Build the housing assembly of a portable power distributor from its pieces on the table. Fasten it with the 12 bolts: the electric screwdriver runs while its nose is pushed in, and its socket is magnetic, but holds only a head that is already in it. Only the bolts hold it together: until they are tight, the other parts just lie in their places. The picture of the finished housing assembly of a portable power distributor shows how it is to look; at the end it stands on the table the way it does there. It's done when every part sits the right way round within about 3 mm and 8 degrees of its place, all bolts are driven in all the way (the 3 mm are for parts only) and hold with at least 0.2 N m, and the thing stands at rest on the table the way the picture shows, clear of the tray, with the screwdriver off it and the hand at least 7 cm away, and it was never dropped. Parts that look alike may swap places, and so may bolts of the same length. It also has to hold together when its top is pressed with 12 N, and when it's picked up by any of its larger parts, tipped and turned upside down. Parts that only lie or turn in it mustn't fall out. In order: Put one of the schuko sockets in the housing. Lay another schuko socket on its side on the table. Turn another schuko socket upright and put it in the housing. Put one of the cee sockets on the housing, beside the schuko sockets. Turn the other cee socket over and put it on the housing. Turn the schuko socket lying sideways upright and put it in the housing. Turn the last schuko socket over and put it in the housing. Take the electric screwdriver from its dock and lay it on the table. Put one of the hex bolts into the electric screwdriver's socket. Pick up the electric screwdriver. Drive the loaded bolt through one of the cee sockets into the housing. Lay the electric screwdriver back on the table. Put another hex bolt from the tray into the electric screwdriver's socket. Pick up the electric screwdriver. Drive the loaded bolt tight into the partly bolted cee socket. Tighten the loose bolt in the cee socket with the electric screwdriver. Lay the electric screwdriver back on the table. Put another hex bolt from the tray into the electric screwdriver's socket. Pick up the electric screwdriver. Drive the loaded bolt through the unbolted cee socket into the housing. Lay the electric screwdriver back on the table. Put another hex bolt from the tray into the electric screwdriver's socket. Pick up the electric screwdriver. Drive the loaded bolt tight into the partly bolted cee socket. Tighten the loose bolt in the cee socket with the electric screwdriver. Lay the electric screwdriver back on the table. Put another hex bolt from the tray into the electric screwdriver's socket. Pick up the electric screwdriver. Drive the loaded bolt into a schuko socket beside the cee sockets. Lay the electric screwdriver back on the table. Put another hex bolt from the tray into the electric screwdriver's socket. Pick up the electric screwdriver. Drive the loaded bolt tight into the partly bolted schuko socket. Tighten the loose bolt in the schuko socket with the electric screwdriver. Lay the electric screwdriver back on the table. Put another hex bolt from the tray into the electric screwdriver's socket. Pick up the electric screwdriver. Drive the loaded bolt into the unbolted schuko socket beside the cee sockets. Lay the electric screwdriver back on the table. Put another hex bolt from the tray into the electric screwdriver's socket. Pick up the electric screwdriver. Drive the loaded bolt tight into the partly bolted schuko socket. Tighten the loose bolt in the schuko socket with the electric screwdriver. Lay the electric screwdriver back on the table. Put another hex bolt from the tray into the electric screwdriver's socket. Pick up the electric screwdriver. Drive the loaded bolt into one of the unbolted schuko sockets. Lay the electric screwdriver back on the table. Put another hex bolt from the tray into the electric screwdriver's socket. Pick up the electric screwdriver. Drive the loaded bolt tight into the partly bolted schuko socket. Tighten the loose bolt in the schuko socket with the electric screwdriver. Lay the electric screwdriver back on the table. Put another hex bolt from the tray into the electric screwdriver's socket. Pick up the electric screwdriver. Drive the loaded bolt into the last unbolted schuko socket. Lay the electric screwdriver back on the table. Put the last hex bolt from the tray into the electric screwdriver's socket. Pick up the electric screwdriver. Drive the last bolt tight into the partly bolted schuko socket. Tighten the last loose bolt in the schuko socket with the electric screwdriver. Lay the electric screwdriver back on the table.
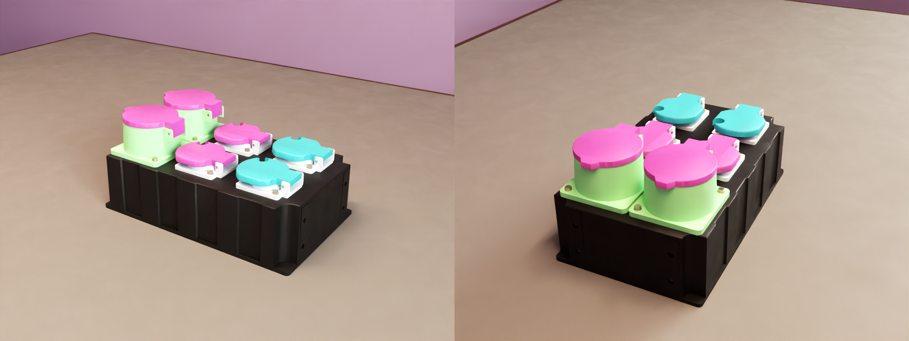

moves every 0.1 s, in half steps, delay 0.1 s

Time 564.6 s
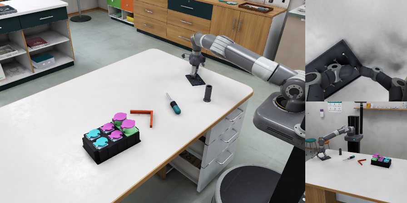C535 R576727662505599511539488591011t500481658i530624658m500516660r470624657e589631560

R498504499
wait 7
Rm500501501
Rt500505500m500496500
hold
Rm500495500
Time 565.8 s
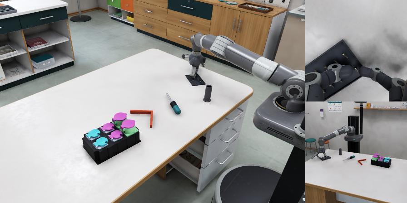C535 R576728661504599511539488591010t500482658i530624658m500515660r470624657e589631560

Rt500504500m500496500
R499500502m500496501
R499496502t500503501m500496501
R500492500t500500499m500499499r500499501
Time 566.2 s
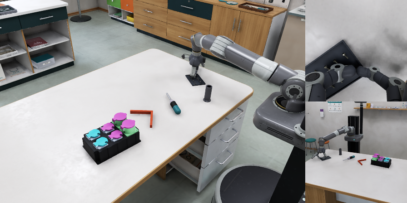C535 R576728661504599511539488591000t500487658i530624658m500510660r470624657e589632560

R502484501t500501498i500497503m500497497r500494505
R502484501i500494505r500493506
R500492500t500503498i500493506m500496498r500492506
R500498500i500494505r500492506
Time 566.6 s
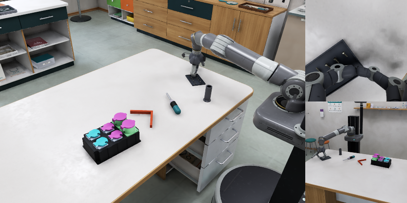C535 R576725662504599511539488591000t500487658i530621660m500509659r470620661e589630560

Ri500494504r500492506
Rt500503499i500497503r500492505
Ri500497502r500493504
Ri500495503r500495503
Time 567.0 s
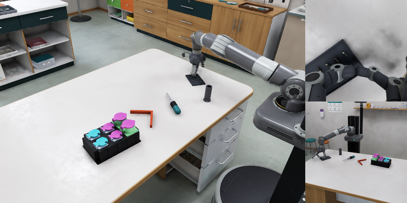C535 R576725662505599511539488591000t500487658i530614666m500510660r470609669e589630560

hold
Ri500496503
Ri500496503
Ri500496502
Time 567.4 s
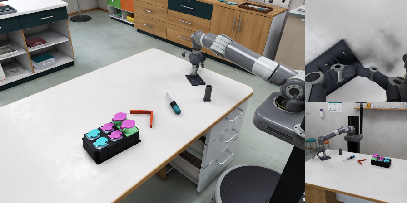C535 R576725662505599511539488591000t500487658i530609669m500510660r470606671e589630560

Ri500499500
Ri500500499
Ri500499500
Ri500499501
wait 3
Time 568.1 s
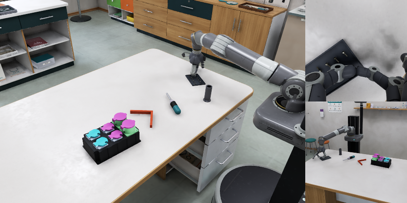C535 R576725662505599511539488591000t500487658i530605671m500510660r470606671e589630560

hold
hold
hold
hold
hold
hold
hold
hold
hold
hold
hold
hold
hold
hold
hold
hold
hold
hold
hold
hold
hold
hold
hold
hold
hold
Rm500495498
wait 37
R497500497500496500500
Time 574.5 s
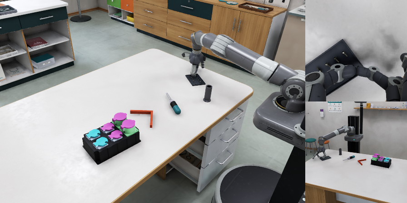C535 R576725662505599511539488591000t500487658i530605671m500509660r470606671e589630560

R491498492500492500500
R480496483500482500500
R468496473500470500500
R459496465498462499500
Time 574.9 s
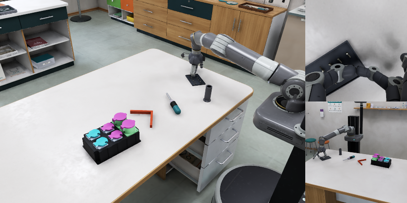C535 R574724660504599511532488594000t500487658i530605671m500509660r470606671e588628558

R454500461498458499500e488484474
R454500461498456499500
R454498459497454500500
R452498457499454502500
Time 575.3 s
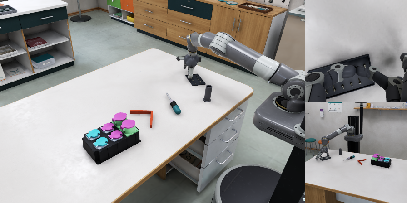C535 R564724652501599511501489599000t500487658i530605671m500509660r470606671e586624553

R453500456499456502500
R453500456498456499500e491484477
R455500457498456499500
R456504456498454499500m500495497
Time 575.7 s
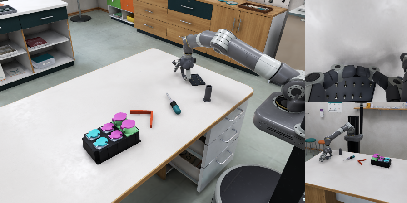C535 R554724642497599510467489594000t500487658i530605671m500509660r470606671e585619548

R457502458498454499500
R452500457497456500500
R451502456499456502500
R451504456500456500500e494498485
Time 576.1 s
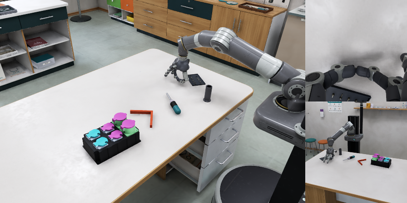C535 R544724632494600507437491577000t500487658i530605671m500509660r470606671e584616545

R452502457498454499500
R452502457498454499500
R455500460500456500500
R457502458500456500500
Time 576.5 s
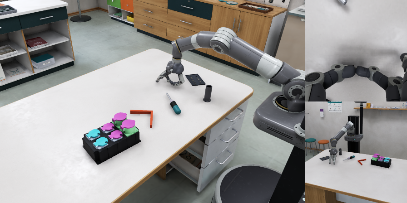C535 R533725623493600504414491550000t500487658i530605671m500509660r470606671e584616542

R457502458498456499500
R458504463498458499500
R461506465500460500500e492510494
R469508472500468500500
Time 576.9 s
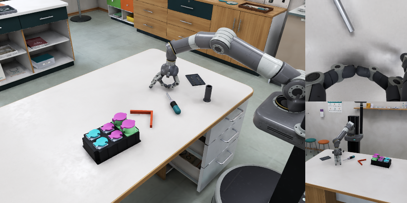C535 R523726614492600501402492519000t500487658i530605671m500509660r470606671e583616541

R478510479500480500500
R489510491499490502500
R494510498
hold
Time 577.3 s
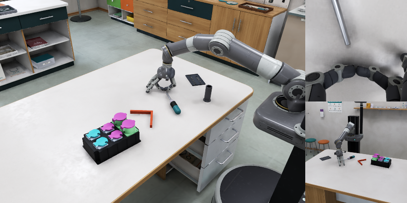C535 R518728609492600500400492501000t500487658i530605671m500509660r470606671e582618540

R500502500500500500500
Rt500501500m500498499
Rt500500501m500500501
Rt500498500m500502500
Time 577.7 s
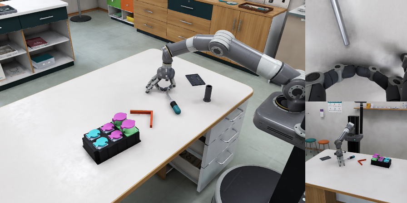C535 R518728609492600500400492501000t500487658i530605671m500509660r470606671e582618541

Rt500497500m500503500
R500502500t500495500m500505500
Rm500504500
Rt500496500
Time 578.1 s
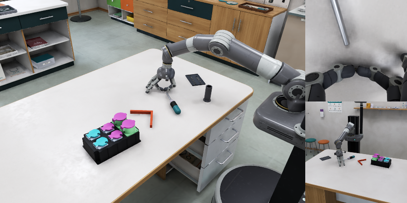C535 R518728609492600500400492501004t500485658i530605671m500512660r470606671e582618541

Rt500497500
Rt500497500
hold
hold
Rt500499501
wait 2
Rt500501501i500512491m500499500r500515490
R500496500t500501500i500518487m500498499r500518487
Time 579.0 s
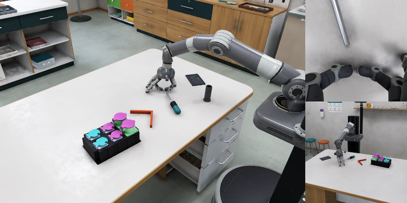C535 R518728609492600500400492501011t500481658i530606671m500515660r470606670e582618541

R499490502t500503499i500511493m500496498r500509493
R499482502498500499500i500498501m500496498
R499480502i500494505r500497502
R498482506497500500500t500501500i500499500m500502501r500505496
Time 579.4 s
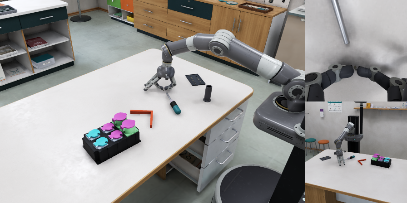C535 R518726609492600499400492501005t500483657i530616664m500511659r470614666e582618541

R498488509494500500500t500501501i500509492
R501492508i500509492
R500496506497500500500r500505496
R499496502497500500500r500505496
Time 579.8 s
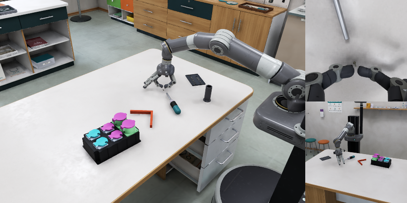C535 R518723611492600497400492501006t500484658i530623658m500513659r470618663e583618543

Rr500505496
Rr500505496
hold
R500500500
hold
